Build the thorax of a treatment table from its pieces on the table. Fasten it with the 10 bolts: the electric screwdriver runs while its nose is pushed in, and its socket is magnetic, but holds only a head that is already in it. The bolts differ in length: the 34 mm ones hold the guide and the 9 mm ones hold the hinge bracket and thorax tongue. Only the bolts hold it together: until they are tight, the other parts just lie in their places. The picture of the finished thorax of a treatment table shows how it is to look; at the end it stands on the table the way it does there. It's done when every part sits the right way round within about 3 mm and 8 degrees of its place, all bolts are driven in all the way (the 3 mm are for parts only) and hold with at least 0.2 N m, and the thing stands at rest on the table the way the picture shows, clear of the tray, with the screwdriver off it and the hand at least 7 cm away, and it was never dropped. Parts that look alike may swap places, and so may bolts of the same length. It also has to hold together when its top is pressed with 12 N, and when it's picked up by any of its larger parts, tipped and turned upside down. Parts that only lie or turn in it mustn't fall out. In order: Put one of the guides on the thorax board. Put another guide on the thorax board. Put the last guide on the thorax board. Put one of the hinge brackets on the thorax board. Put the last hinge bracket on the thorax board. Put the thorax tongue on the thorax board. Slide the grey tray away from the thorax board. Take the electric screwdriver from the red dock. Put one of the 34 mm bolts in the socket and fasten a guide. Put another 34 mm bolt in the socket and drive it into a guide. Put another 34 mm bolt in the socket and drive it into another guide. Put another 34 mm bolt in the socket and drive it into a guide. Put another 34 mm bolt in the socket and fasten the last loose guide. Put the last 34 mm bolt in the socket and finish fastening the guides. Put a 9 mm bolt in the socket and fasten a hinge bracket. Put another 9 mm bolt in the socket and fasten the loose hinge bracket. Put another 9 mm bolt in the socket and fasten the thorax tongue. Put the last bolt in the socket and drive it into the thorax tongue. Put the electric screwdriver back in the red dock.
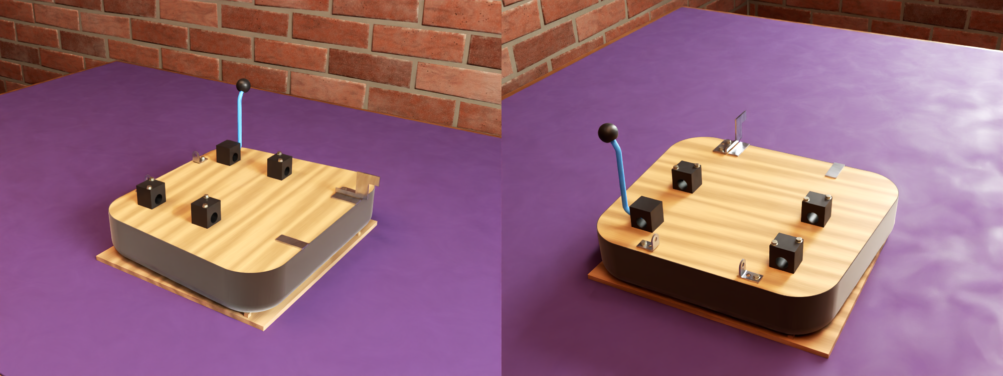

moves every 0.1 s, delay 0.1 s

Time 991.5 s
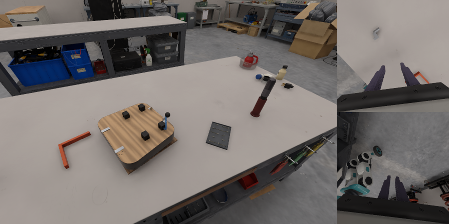C541 R661595247469581451579494439018e637529224 L341602305517598501493500600056e363540236

R502487517511500499500e499495494 L504500507 B500500568
R502489511509500499500 L505500508500502500500 B500500563
R503496497503501500500e499499491 L507500510 B500500558
R504500488500502500500e500501490 L508500512500502500500 B500500552
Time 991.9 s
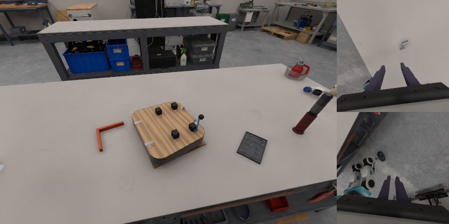C541 R661590251470587461579500439018e637527220 L343602309518598500496500600056e364539239

R504501486500503500500 L509500514500503500500 B500500545
R503500484500503500500e497494488 L510500515500503501500 B500500538
R503500483500503500500 L511500516500503501500 B500500530
R504500482500503500500 L512499517500503500500 B500500522
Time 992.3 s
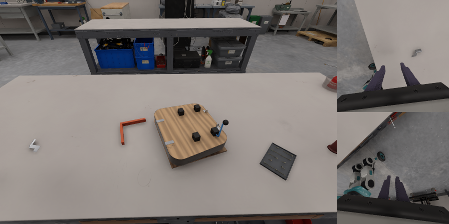C541 R663591245468587462577500436018e637525214 L347602315517599500500500600056e366540247

R504500481500504500500e496492487 L513499518500503500500 B500500515
R503500481501504500500 L513500518500503500500
R504500481500503500500 L512500517500503500500
R503500483500503500500 L511500515500503500500
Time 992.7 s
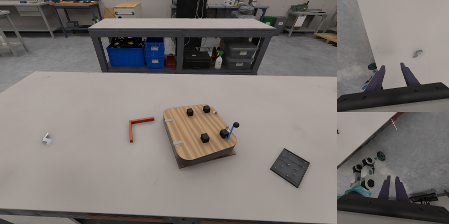C541 R664591236466587464573500431018e635522208 L352602323517598499505500600056e369540256

R502500490 L507500509500502500500
R500499496 L503500503
hold
hold
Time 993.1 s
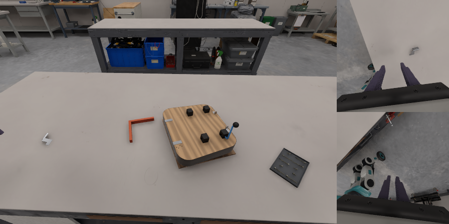C541 R665591232465587465571500430018e634520206 L355602326517598498507500600056e370540258

R500500499 L500500501
hold
hold
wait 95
L501502502500500501500
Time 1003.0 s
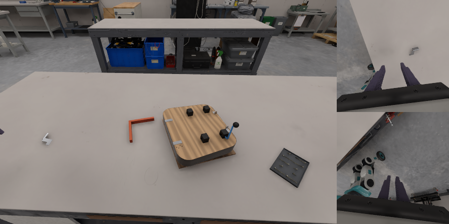C541 R665591232465587465571500430018e634520206 L355602326517598499507500600056e370540258

L502505505500500502500
L504513511500499505500
L506522519500497510508
L509528527500497513500
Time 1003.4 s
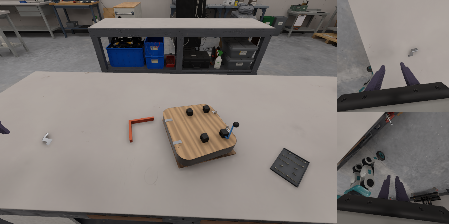C541 R665591232465587465571500430018e634520206 L357608331509600499505501600056e371541261

L510531531500497515500
L510533533501496515500
L509535534501496515500
L509534533501497515500
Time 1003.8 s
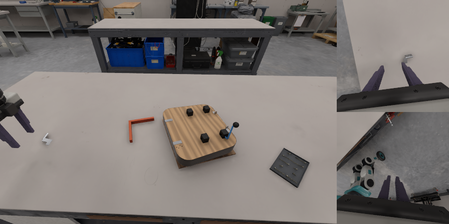C541 R665591232465587465571500430018e634520206 L361622346486599499499501600064e379546273

L508531530501497514500
L505522523502498511500
L502513513501499507500
L500505506
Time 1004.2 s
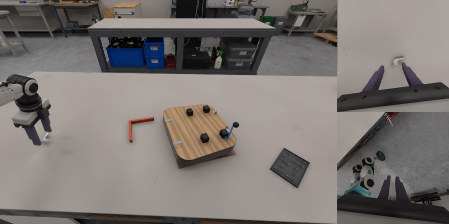C541 R665591232465587465571500430018e634520206 L363632356470596499496500600064e390551284

L500502502501500501500
hold
hold
hold
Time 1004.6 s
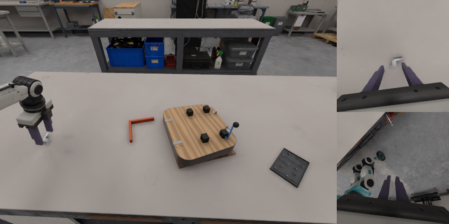C541 R665591232465587465571500430018e634520206 L363633356470595500496499600064e390551284

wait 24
L500500500500500500496
L500501500
L500503500500500500483
L500508500
L500514500500501500494
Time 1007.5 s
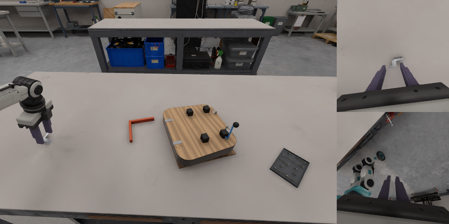C541 R665591232465587465571500430018e634520206 L363634356470595500496499600047e391552284

L500516500
L499515500
L499511500
L499507500
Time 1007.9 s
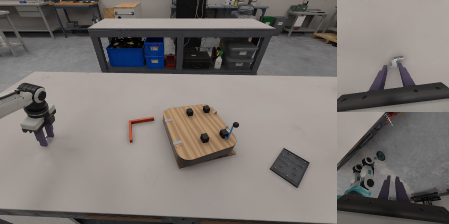C541 R665591232465587465571500430018e634520206 L363641356470595500497499600041e392555285

L499504500
hold
L499502500
L499502500500500500460
hold
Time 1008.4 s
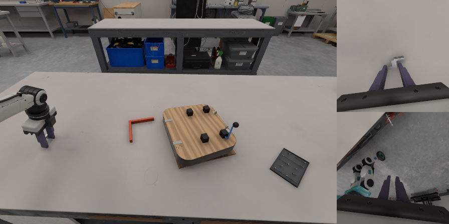C541 R665591232465587465571500430018e634520206 L363642356470595500497499600041e393556285

hold
hold
hold
hold
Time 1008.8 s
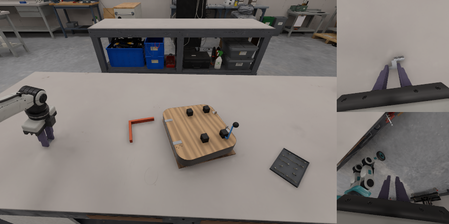C541 R665591232465587465571500430018e634520206 L363642356470595500497499600030e393556285

hold
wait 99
R498500501500499500500 L499501500e500496501
R494499502501497501500 L499498499
R487498505504493503500e496490496 L501492499500500499500
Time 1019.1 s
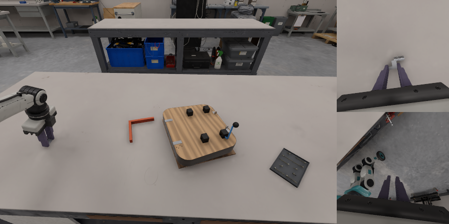C541 R664591232466587465572500431018e634520205 L362642356470595500497499600030e392555285

R475498510508487506500 L505483498500500498500
R464497514510481508500 L511477496499500496500
R457497519512477509500 L521478491499500492500
R453496521514475510506 L531482487499500488500
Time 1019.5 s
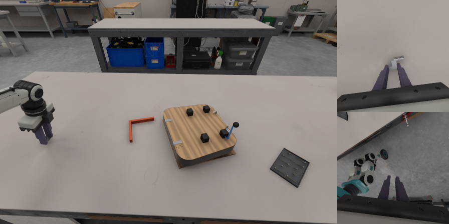C541 R652590237466588467586515451018e631516200 L366634355474597500497500600030e387550281

R452495522514474511500 L538485483499500485500
R452494522514474511512 L543486481499501483500
R452494522514474510500 L545487482499501481500e485495483
R451494521514474510506e501505497 L546486482499500481500
